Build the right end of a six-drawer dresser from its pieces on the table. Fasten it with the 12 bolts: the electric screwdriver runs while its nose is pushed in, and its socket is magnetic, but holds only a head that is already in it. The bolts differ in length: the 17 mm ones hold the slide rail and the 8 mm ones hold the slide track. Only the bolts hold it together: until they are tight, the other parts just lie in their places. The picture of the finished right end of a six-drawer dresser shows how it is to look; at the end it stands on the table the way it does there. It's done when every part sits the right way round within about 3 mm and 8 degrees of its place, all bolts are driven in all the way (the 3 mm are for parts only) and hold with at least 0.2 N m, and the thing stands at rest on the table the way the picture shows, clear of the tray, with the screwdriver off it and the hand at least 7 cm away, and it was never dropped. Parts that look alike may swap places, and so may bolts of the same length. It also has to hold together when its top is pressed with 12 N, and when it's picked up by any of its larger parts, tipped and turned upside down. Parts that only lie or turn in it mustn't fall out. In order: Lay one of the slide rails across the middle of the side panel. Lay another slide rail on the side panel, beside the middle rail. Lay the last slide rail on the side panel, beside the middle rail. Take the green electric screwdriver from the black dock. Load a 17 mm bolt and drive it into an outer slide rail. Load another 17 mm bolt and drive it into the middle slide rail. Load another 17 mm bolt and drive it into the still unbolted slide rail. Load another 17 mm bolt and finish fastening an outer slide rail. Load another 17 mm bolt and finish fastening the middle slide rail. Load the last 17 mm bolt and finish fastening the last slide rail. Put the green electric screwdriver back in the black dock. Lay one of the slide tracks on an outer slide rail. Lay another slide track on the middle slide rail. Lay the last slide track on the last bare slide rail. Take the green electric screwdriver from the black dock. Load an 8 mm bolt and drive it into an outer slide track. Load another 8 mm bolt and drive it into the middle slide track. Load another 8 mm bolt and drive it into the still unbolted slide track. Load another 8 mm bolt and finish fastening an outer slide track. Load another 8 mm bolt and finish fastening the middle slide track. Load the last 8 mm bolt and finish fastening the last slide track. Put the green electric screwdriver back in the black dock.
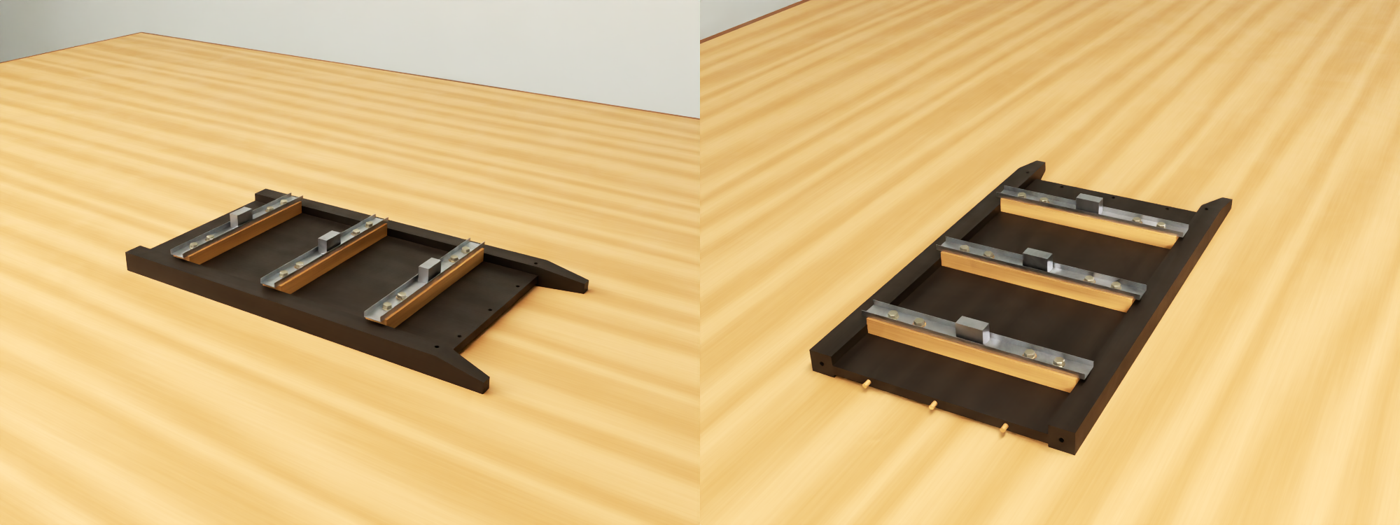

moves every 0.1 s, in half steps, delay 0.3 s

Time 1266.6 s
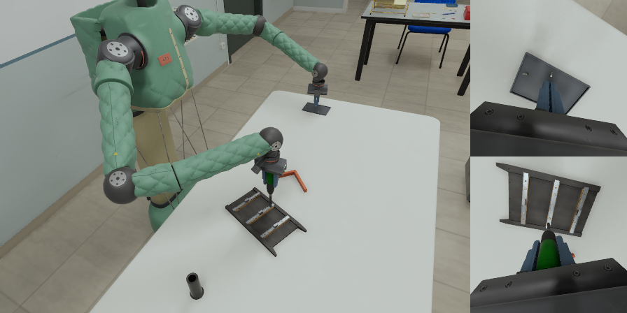C541 R517715453501600502412501547031e395664413 L603747645500600500596500473002e520651734

R470502480516500481500 L449492401485512521500
R473504480514500482500 L448500399485514521500e530538446
R477504482513500483500 L450498402483514520500
R482502486507500490500 L449494404483512520500
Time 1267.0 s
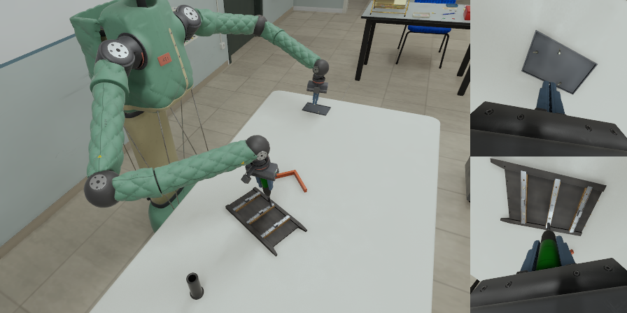C541 R513715450516598513412508547031e381664411 L597739634492599494595506468002e522652731

R488498491504500495500 L445494402483512520500
R495484496 L445494402483512520500
R497470500 L446494403481512519500e523540441
R500450503 L443492403481512519500
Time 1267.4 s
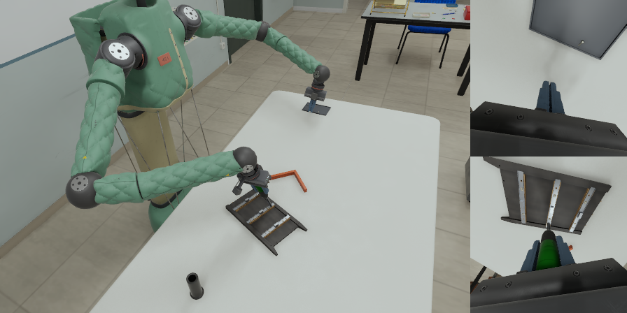C541 R509717447528593523414515548031e368663410 L587739614476596485589516458002e527658722

R503440510497500500500 L441490404480512517500
R510442530496500505500 L441488404480512517500
R520450550494500509500 L444488404479510518500
R527456567491500512500 L445490406479510518500
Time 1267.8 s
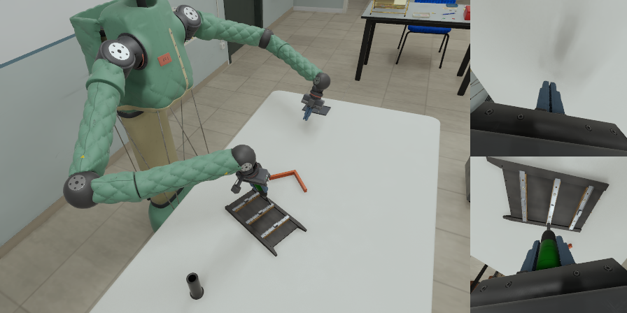C541 R508712446528593523414514549031e368661410 L576739593461589476583522448002e530666712

R528458579490500513500 L448490406479510518500e512544432
R526458585488500514500 L450488402477510517500
R525454588488500514500 L448486399477510517500
R523454585488500514500 L443488403479508515500
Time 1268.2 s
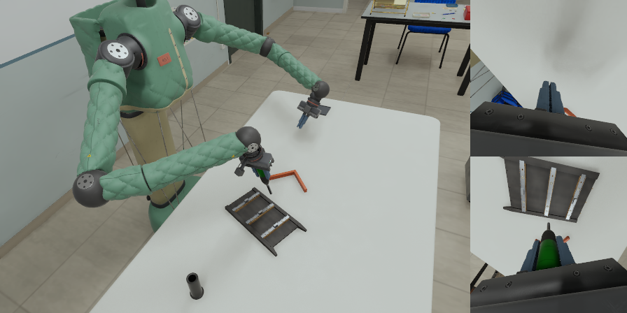C541 R512702455523596518413512548031e378661410 L564737573448579467575524438002e532675701

R522456581488500514500e609494526 L444490407479508515500
R522460581488500514500 L445492406477508517500
R524464579490500513500 L446492403476508515500
R520474570491500512500e593478525 L448492399476506515500
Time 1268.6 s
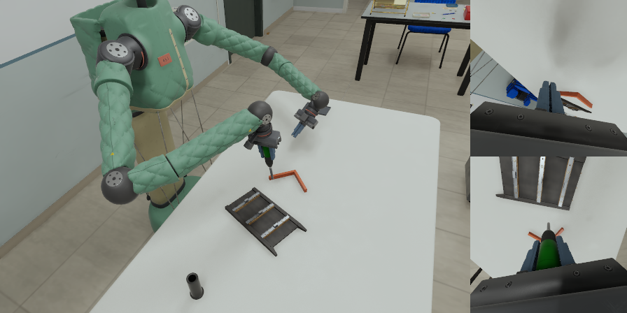C541 R518694473513599510412507547031e398662413 L553735552437566460567522430002e533684688

R514484549494500509500e567462513 L450488402476506515500e489548411
R505498524 L451492410476506515500
R499506508 L448492409476504515500
R494506499500500500500 L447494408476504515500
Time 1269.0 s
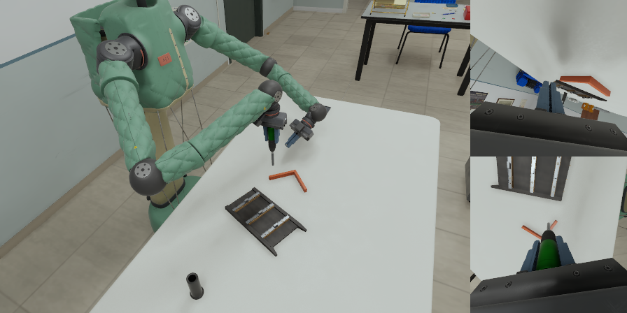C541 R523687488503600502412502547031e418659418 L543733532427552454561517423002e531694672

L449490408475504513500
L450488405473504515500e470538403
R500496503 L456488413476502515500
L464488425481500511500
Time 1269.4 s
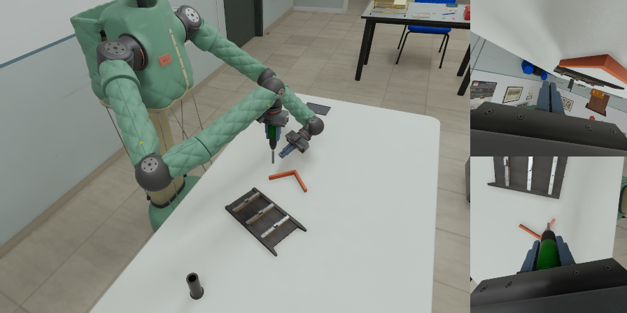C541 R523689491501600501412501547031e422656419 L533732513421535450556510418002e526704657

L476494451488500507500
L487496475492500503500
L495498496
hold
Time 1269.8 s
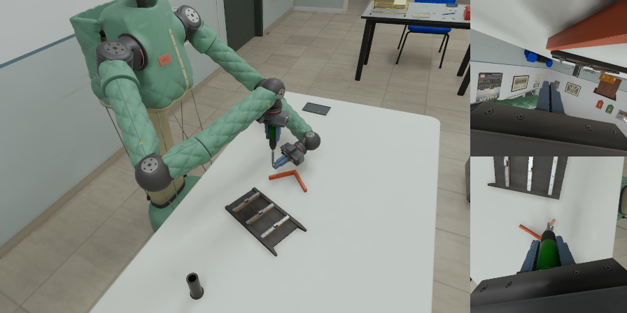C541 R523689491501600501412501547031e422656419 L524731495417519447554502416002e520711640

hold
hold
hold
hold
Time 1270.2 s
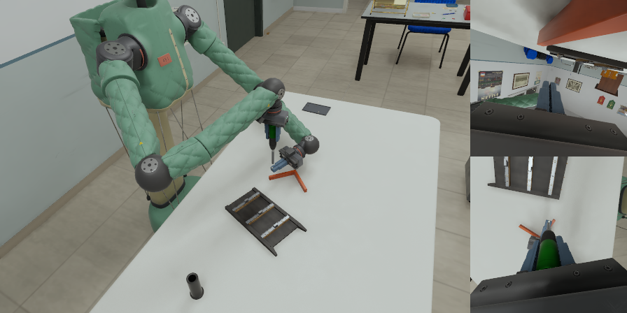C541 R523689491501600501412501547031e422656419 L522731491417516447554500416002e519712637

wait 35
R497504502
R495512504
R494516505
R495514504
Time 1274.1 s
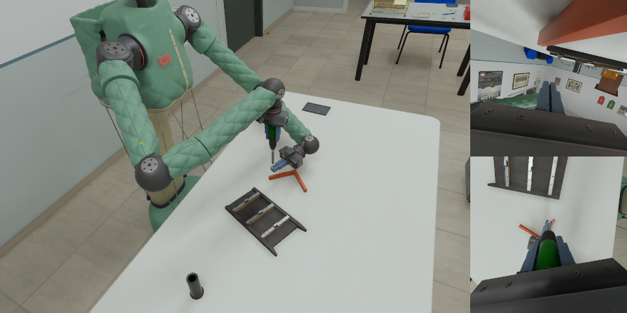C541 R523689491501600501412501547031e422656419 L522731491417516447554500416002e519712637

R497512502
R500508503
R500506503
R500504503
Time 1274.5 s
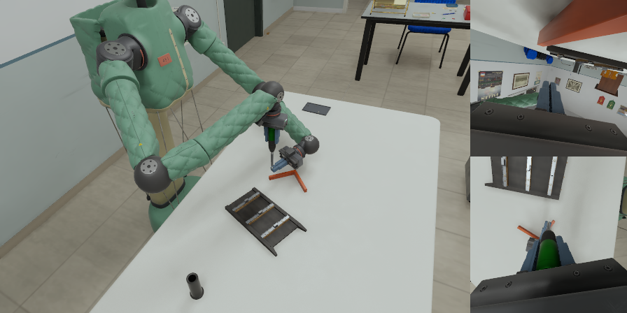C541 R522692491501600501412501547031e421658419 L522731491417516447554500416002e519712637

R498504504 L498496501
R500504503
R500508503 L498494501498500501500
R501508504
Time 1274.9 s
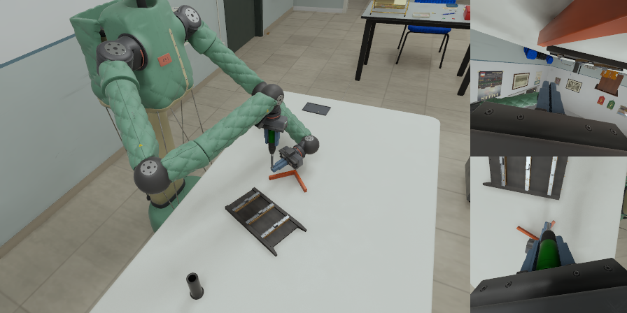C541 R522695491501600501412501547031e420659419 L522731491417516447554500416002e519712637

L500492503
hold
R498498504
R498494504
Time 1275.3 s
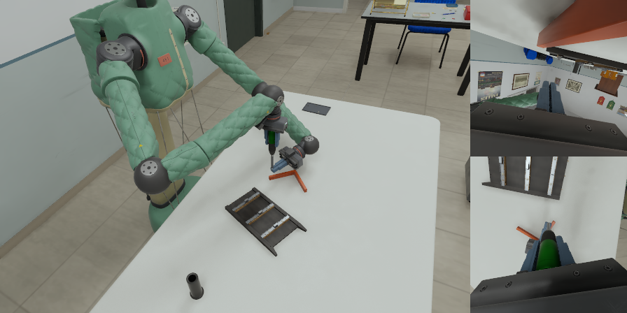C541 R523696491501600501412500547030e420659419 L522731491417516447554500416002e519712637

R498494504
hold
hold
hold
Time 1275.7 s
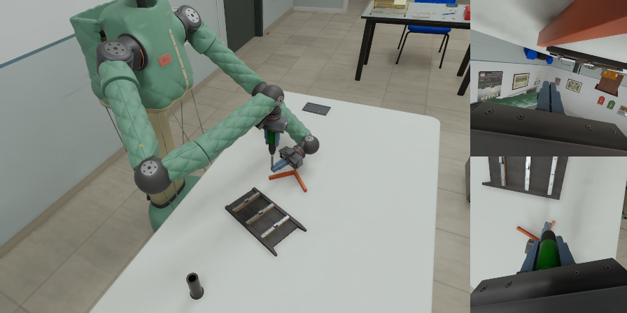C541 R523695491501600500412501547031e420659419 L522731491417516447554500416001e519712637

Re503538518
hold
hold
hold
hold
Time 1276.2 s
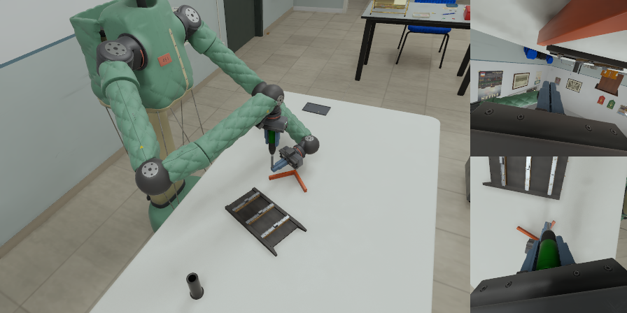C541 R523695491501600500412501547031e420661420 L522731491417516447554500416001e519712637

hold
hold
hold
hold
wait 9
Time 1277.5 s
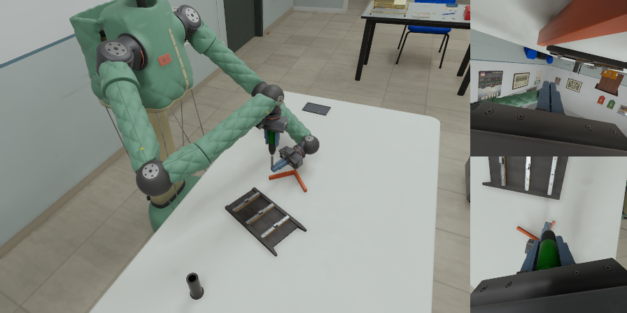C541 R523695491501600500412501547031e420663421 L522731491417516447554500416001e519712637

hold
hold
hold
hold
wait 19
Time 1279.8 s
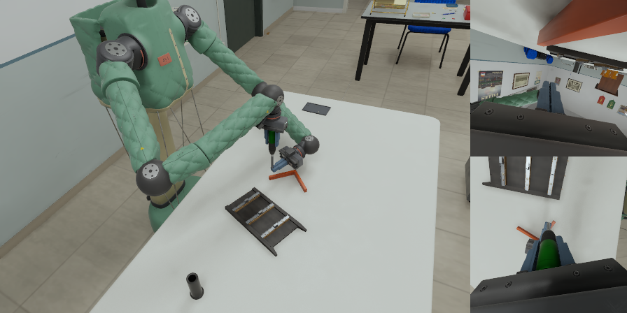C541 R523695491501600500412501547031e420663421 L522731491417515447554500416001e519712637

hold
hold
hold
hold
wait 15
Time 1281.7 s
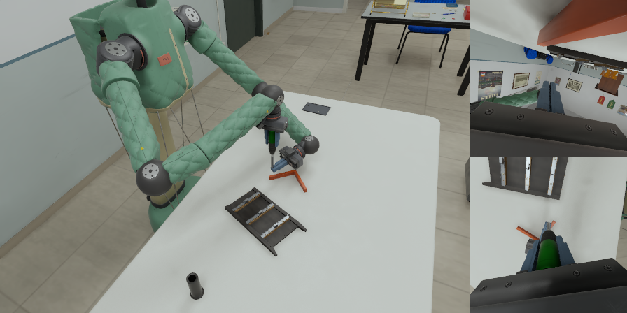C541 R523695491501600500412501547031e420663421 L522731491417516447554500416001e519712637

hold
hold
hold
hold
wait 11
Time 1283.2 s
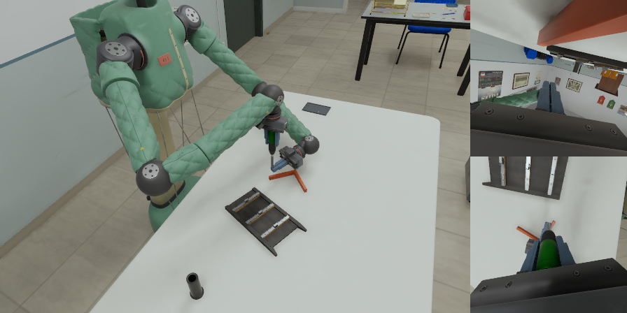C541 R523695491501600500412501547031e420663421 L522731491417516447554500416001e519712637

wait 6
L498498501500500500514
L498498501500500500513
hold
L500496503
L501496504
L510496510
